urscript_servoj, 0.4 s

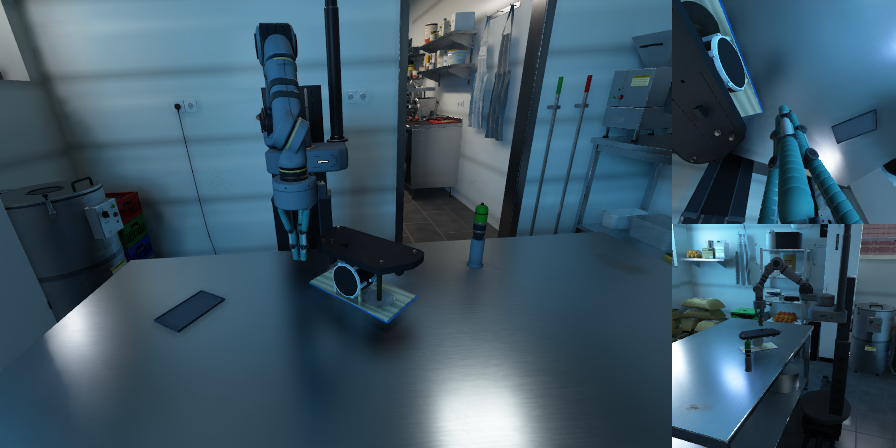R joints 9 -20 44 106 -11 38 -72, 565 38 145, -5 -2 -100, 96 -28 -4, 7. Torso joints 823. Base. Camera 1293 115 512, -93 2 -37, 4 100 -5
servoj([0.1626, -0.3508, 0.7618, 1.8565, -0.1894, 0.6632, -1.2590])
rq_move(242)
set_torso([0.823])
set_base([0.000, 0.000, 0.0000])

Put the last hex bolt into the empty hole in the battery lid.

servoj([0.0380, -0.4210, 0.7748, 1.6464, -0.3059, 0.9804, -1.7193])
rq_move(247)
